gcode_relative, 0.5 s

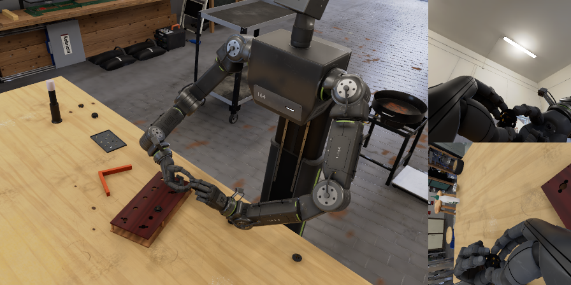R 444 -73 960, -36 93 -1, 64 24 -72, 18, tips 13 24 104, 20 54 105, 5 55 106, -8 34 52, -18 34 47. L 443 -56 958, 37 -93 3, -45 -20 -87, 20, tips 13 -21 105, 19 -56 106, 5 -52 106, -9 -35 50, -18 -34 46. Base. Camera 1133 597 1787, -63 -53 -57, -68 73 8

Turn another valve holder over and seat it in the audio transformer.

T1 G91 G1 X0.0 Y0.0 Z0.0 A0.0 B0.0 C0.0 S3.0
T2 G91 G1 X0.0 Y0.0 Z0.0 A0.0 B0.0 C0.0 S22.4
T2 M100 (thumb) -0.5 7.1 1.1
T2 M100 (index) 0.1 -5.0 1.2
T2 M100 (middle) 0.0 -1.8 0.3
